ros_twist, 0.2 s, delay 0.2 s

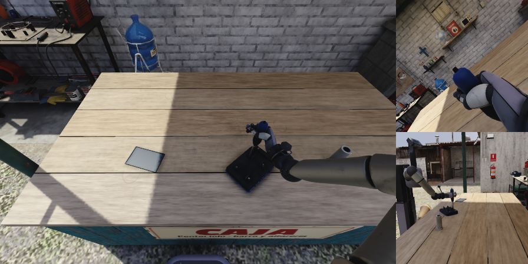R 549 -190 189, 50 87 2, 86 -50 -6, 0, tips 12 40 101, 17 37 103, 4 39 102, -9 38 98. Base. Head 0 50. Camera 127 -2 662, 64 0 -76, 0 -100 0

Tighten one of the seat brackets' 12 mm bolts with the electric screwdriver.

twist: {linear: {x: 0.000, y: 0.000, z: 0.000}, angular: {x: 0.00, y: 0.00, z: 0.00}}
gripper: {position: 0.000}
thumb: {thumb_x: 0.000, thumb_y: 0.000, thumb_z: 0.000}
index: {index_x: 0.000, index_y: 0.007, index_z: 0.003}
middle: {middle_x: 0.000, middle_y: 0.000, middle_z: 0.000}
ring: {ring_x: 0.000, ring_y: 0.000, ring_z: 0.000}
cmd_vel: {linear: {x: 0.000, y: 0.000}, angular: {z: 0.00}}
head: {pan: 0.00, tilt: 0.00}
